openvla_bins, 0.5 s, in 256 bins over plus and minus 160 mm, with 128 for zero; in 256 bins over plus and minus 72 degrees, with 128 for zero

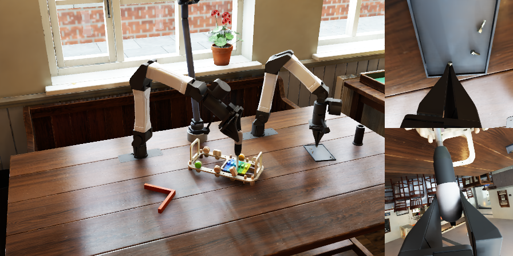R 181 38 1666, 76 65 -5, 40 -40 83, 34. L 583 76 1966, 1 90 43, -99 -6 13, 2. Camera 952, -1 -90 -44

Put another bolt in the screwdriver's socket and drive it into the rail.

128 127 128 128 128 128 81 126 125 128 128 128 129 0
